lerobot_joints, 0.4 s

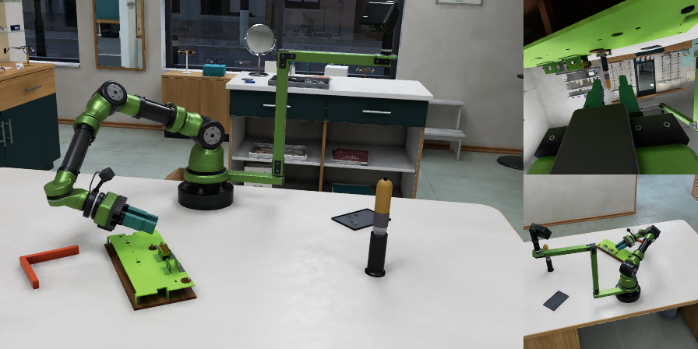R joints 54 64 40 81 -126 -104 -97, 406 -43 87, -16 93 -34, -98 -17 -1, 27. Camera 1586 345 612, -95 -10 -31, -12 99 4
{"j1.pos": 53.9, "j2.pos": 63.5, "j3.pos": 40.2, "j4.pos": 81.1, "j5.pos": -126.4, "j6.pos": -103.7, "j7.pos": -96.7, "grip.pos": 29}

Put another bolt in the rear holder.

{"j1.pos": 53.9, "j2.pos": 49.9, "j3.pos": 36.0, "j4.pos": 87.6, "j5.pos": -113.9, "j6.pos": -111.1, "j7.pos": -94.1, "grip.pos": 29}
